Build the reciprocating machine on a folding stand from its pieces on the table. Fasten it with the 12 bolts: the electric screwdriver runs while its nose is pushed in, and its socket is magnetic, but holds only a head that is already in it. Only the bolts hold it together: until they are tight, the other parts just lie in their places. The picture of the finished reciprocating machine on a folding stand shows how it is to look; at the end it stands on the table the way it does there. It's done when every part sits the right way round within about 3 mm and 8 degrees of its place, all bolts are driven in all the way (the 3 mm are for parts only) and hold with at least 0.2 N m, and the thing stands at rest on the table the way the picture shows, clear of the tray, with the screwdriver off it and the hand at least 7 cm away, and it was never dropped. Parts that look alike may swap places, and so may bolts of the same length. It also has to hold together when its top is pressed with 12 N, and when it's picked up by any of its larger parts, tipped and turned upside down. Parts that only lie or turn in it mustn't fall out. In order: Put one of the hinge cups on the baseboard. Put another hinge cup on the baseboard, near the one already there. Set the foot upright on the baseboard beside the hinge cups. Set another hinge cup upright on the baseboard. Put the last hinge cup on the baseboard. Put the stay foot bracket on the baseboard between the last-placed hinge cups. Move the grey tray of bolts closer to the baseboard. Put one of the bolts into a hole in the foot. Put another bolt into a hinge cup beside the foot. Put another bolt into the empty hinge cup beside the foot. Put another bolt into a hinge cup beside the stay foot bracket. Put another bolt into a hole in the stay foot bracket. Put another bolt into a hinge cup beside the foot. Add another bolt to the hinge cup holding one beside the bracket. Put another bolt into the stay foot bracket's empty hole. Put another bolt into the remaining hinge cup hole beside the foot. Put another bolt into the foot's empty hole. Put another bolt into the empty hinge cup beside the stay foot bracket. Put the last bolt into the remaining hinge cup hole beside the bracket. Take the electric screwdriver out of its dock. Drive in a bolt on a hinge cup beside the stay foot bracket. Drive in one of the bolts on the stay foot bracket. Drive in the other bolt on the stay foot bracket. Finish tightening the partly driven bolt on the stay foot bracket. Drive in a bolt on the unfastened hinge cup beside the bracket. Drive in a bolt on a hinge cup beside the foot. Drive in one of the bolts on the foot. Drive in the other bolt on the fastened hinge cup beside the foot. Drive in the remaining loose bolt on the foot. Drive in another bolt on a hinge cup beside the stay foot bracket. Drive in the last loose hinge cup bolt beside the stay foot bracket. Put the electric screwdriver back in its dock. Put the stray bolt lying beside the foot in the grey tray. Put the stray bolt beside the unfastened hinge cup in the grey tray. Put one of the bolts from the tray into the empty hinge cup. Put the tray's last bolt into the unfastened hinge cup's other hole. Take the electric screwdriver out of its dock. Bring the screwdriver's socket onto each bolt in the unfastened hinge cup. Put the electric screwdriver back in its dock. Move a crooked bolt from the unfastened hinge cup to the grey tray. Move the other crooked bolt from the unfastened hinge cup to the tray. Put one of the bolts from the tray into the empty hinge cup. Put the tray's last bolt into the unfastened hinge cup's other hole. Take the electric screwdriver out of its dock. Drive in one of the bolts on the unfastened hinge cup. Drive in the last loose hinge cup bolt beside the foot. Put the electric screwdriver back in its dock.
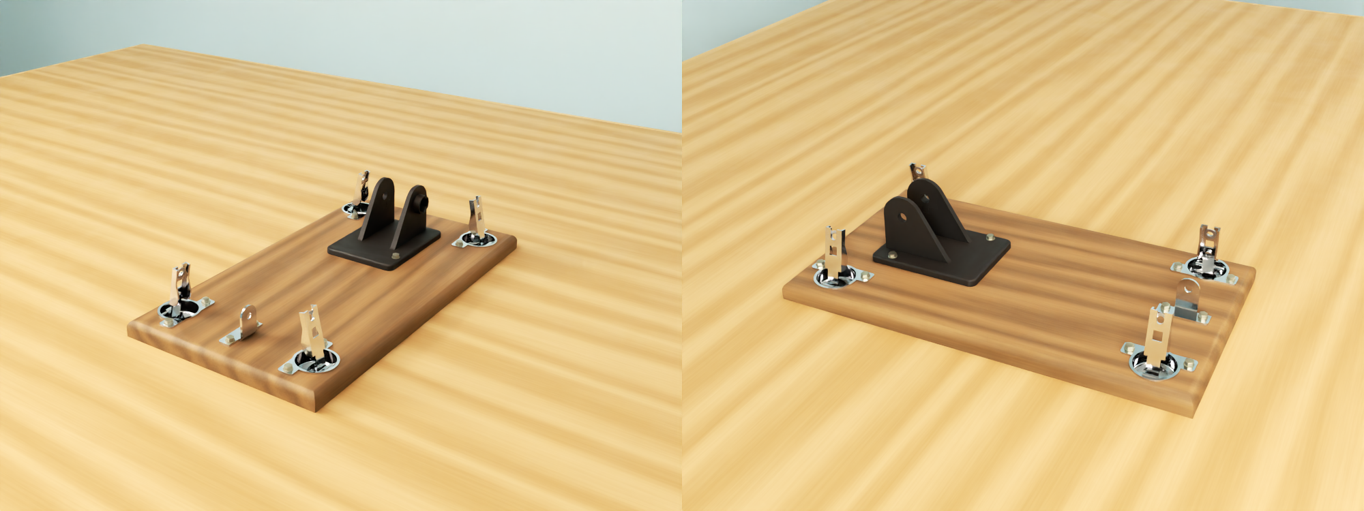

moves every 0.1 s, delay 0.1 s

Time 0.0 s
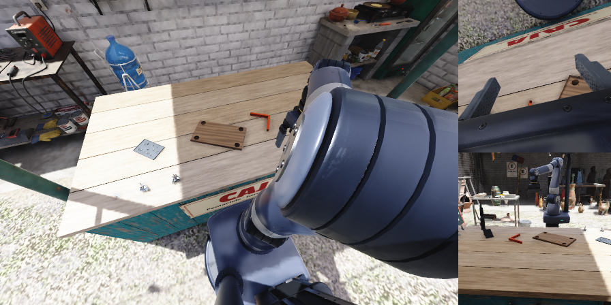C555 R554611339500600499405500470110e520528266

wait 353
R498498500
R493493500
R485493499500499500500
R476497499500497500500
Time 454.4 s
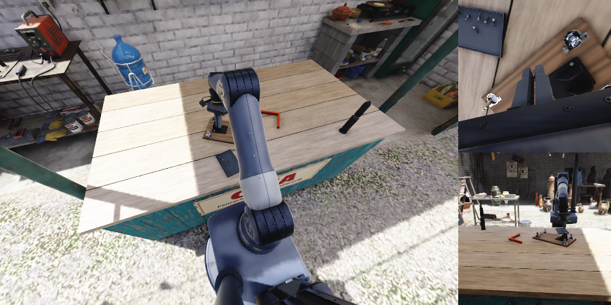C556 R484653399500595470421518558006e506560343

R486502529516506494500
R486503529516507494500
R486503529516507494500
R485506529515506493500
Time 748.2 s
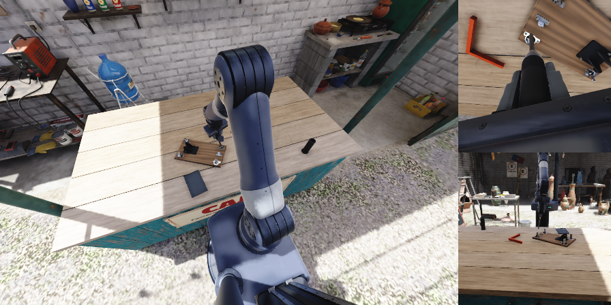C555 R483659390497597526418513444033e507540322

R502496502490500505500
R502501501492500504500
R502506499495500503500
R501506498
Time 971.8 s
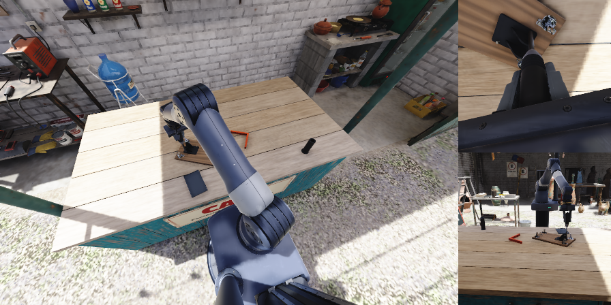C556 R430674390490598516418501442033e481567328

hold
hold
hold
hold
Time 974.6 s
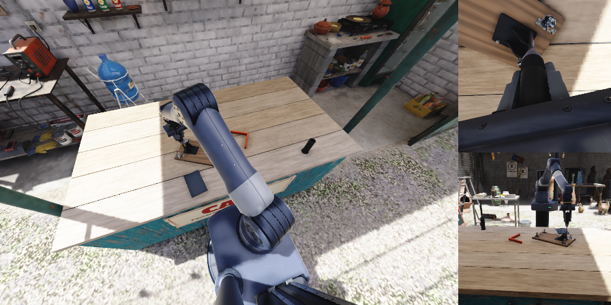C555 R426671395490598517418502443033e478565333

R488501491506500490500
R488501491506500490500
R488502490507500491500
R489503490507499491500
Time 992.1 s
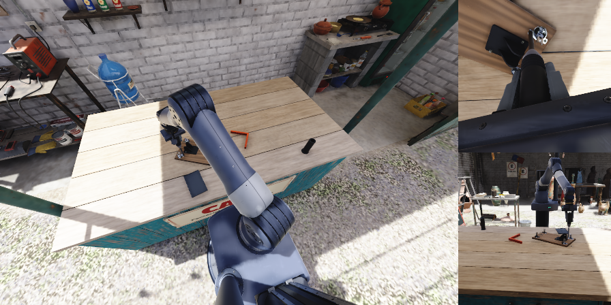C556 R427675384489598516419501442032e479566325

hold
hold
hold
hold
R500503499
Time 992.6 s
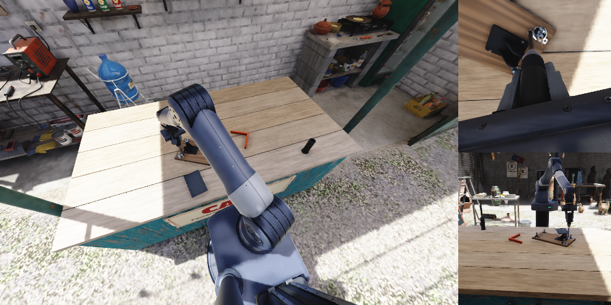C556 R427675384489598516419501442032e479566325

R501500500499500502500
R502498502498500503500
R505499505495501505500
R507501507493501507500
R509502509492500508500
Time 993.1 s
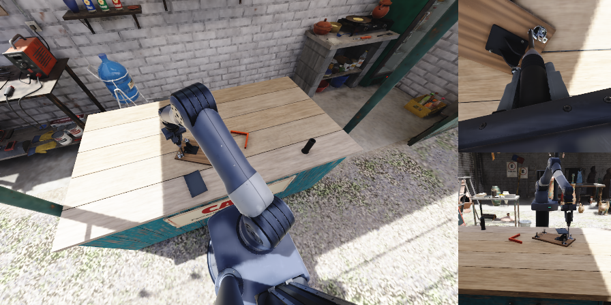C556 R428674385486598512419496442032e481566326

R510503510491500509500
R511503511490500510500
R510504511490500510500
R509504509491501509500
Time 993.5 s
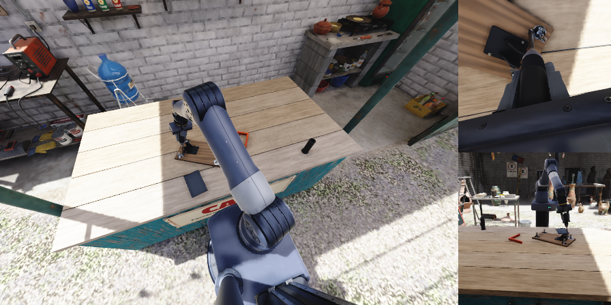C555 R429673396474597498420477444032e484568339

R507504507493501507500
R505503505495500506500
R504502504496500505500
R502500502
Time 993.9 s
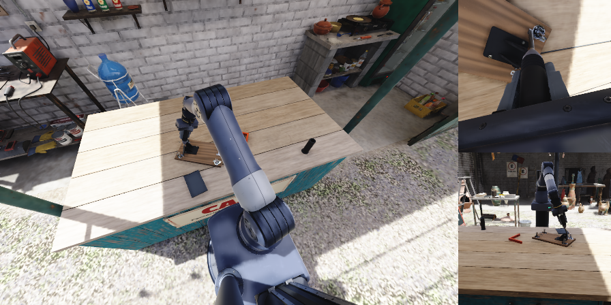C555 R432675399465593487423463448032e488573345

R501498501
R501496500
R501494501
R501491501501501500500
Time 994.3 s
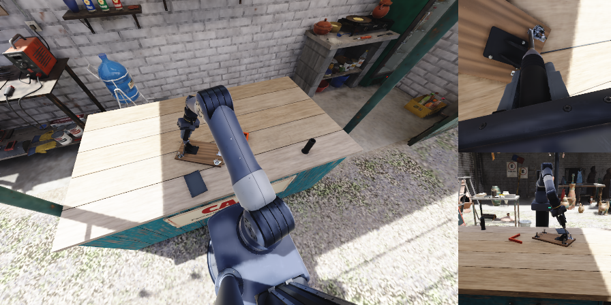C556 R436677394463592485424461448032e492576341

R502489500501500499500
R504484501501500499500
R506480503502500498500
R509477505505500496500
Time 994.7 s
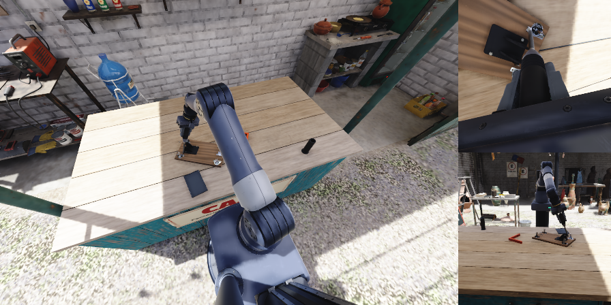C556 R437672395463592487423462448032e493573339

R511477506508500494500
R511478506510500492500
R510482505511500490500
R509487505512500490500
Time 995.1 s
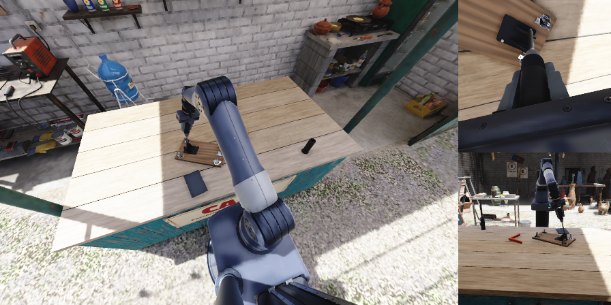C556 R441663397472596497421475445032e494566335

R509492504510500492500
R508496503508500493500
R507500503507500494500
R505504502
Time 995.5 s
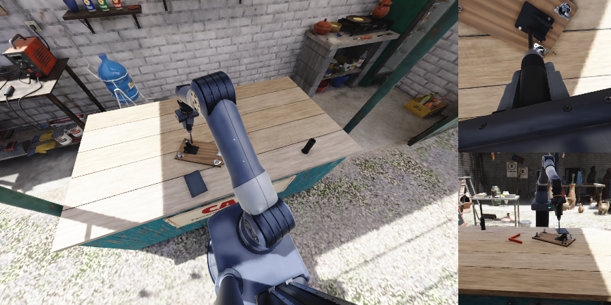C556 R444660400485598512419494442032e493561330

R505505501502500499500
R503503501
hold
hold
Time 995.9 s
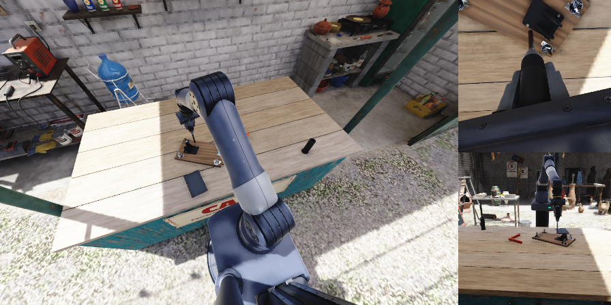C556 R446662401488598516419499442032e492561330

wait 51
R503499499
R506501498
R506504497
R503508498
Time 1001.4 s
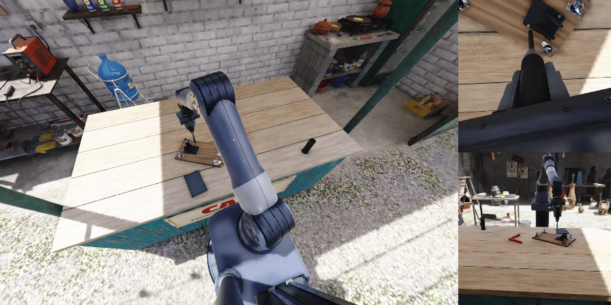C556 R447663400488598516419499442032e493561330

R501510499
R501510500
R501507500
R501506499
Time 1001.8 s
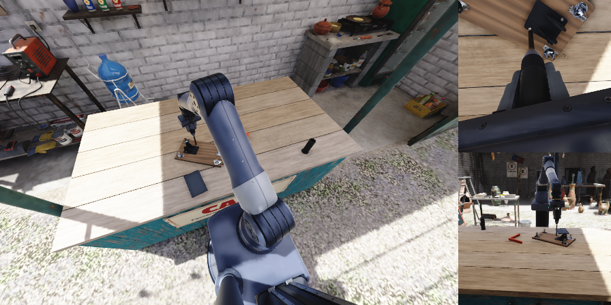C556 R447668400488598516419499442032e492563331

R501504499
R501503499
R502501499
R502501499
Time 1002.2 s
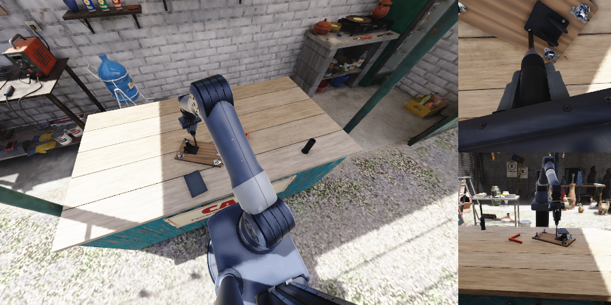C556 R447670400488598516419499442032e492564332

R501500500
R501500499
R501500499
R501500499
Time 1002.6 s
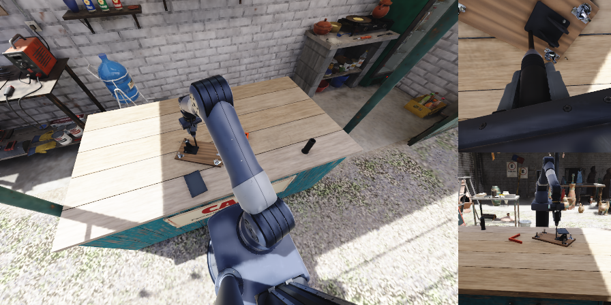C556 R447671400488598516419499442032e492564332

R501501499
R501502499
R501502499
R501503499
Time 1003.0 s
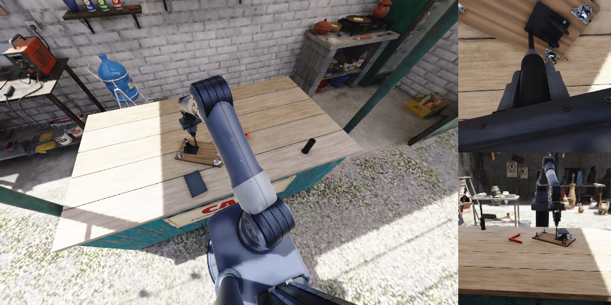C556 R447672400488598517419499442032e491565332

R502503499500500499500
R501503499
hold
R501502499
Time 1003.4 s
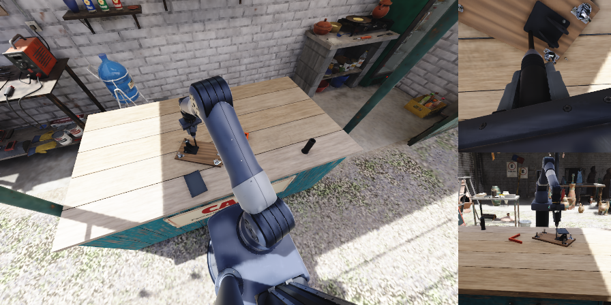C556 R447673400487598517419499442032e491565333

R500502499
hold
R500502499
R500502500
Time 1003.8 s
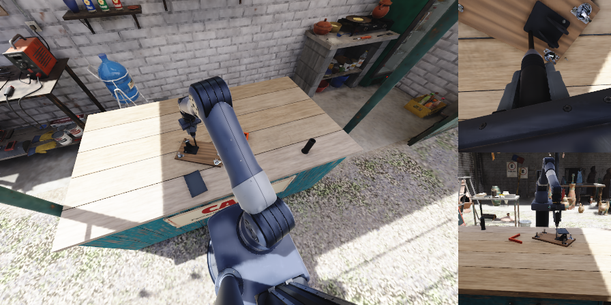C556 R447673400488598517418500442032e491565333

hold
R500502499
hold
hold
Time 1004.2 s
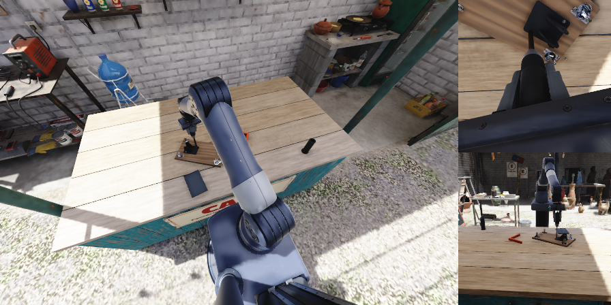C556 R446673401488598516418500442032e490566333

hold
hold
hold
R501503499
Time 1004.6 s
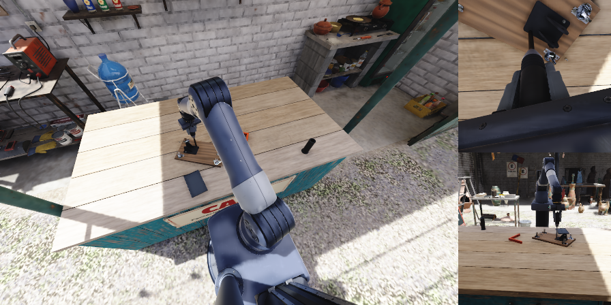C555 R443671406489598517418500442032e487564338

R501504499
hold
R501504500
hold
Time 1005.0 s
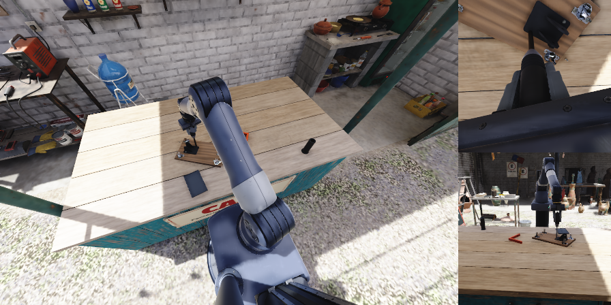C555 R443671406488598517418500442032e487564339

R501504499
R501504499
hold
hold
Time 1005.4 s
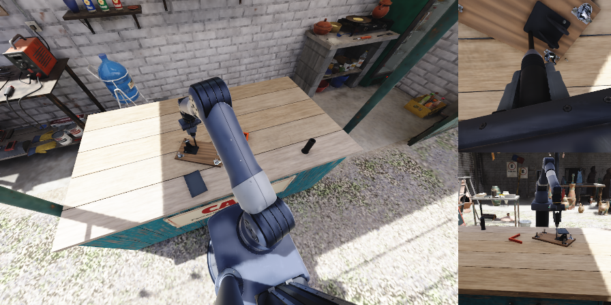C555 R443671407488598517418500442032e487564339

hold
hold
R501504499
hold
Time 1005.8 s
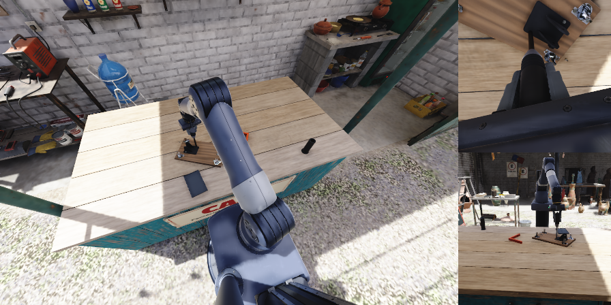C555 R443671407488598517418500442032e487564339

hold
hold
hold
hold
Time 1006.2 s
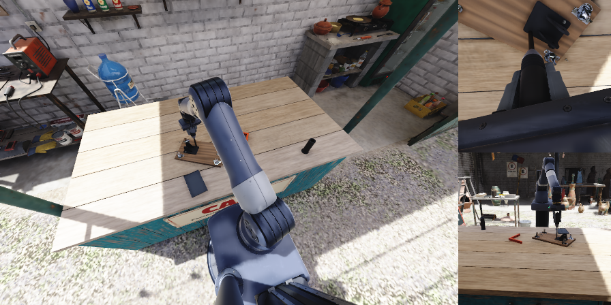C555 R443672407488598517418500442032e487564339

hold
hold
R500504499
hold
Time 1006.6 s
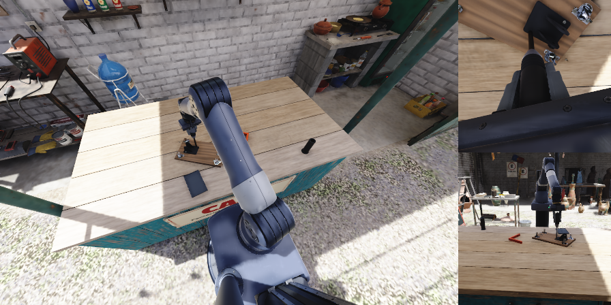C556 R446674401488598517419500442032e490566333

hold
hold
hold
hold
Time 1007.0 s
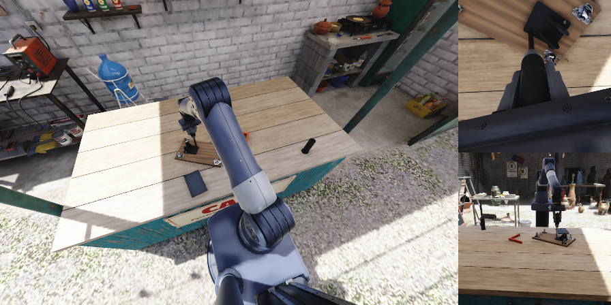C555 R443672406489598517418500442032e487564339

hold
R501504499
hold
hold
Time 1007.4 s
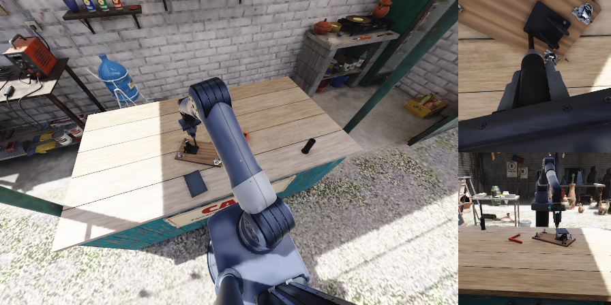C555 R443672406488598517418500442032e487564339

hold
hold
hold
hold
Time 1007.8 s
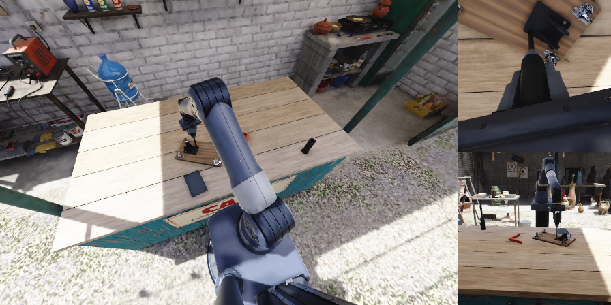C555 R443672406488598517418500442032e487564339

hold
hold
hold
hold
